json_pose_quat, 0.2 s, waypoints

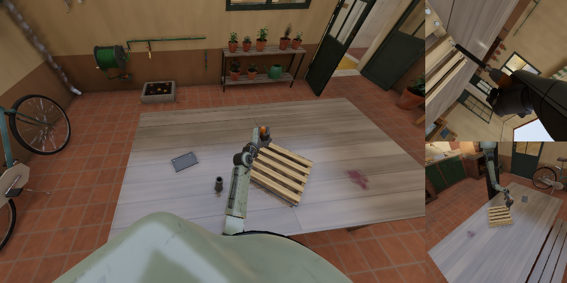R 692 283 219, 90 -43 -3, 42 90 -5, 0, tips 44 76 123, 27 49 77, 8 48 77, -13 45 71. Base. Head 50 50. Camera 80 59 845, 41 49 -77, 76 -64 0
{"arm": {"position": [0.692, 0.283, 0.219], "rotation": [0.675, 0.138, 0.705, -0.170], "gripper": 0.000, "thumb": [0.044, 0.076, 0.123], "index": [0.027, 0.049, 0.077], "middle": [0.008, 0.048, 0.077], "ring": [-0.013, 0.045, 0.071]}, "base": [0.000, 0.000, 0.000], "head": [0.871, 0.872]}

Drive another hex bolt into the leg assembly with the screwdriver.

{"arm": {"position": [0.694, 0.282, 0.217], "rotation": [0.673, 0.135, 0.707, -0.174], "thumb": [0.043, 0.078, 0.122], "index": [0.028, 0.057, 0.071], "middle": [0.008, 0.055, 0.072], "ring": [-0.013, 0.046, 0.068]}, "head": [0.868, 0.873]}
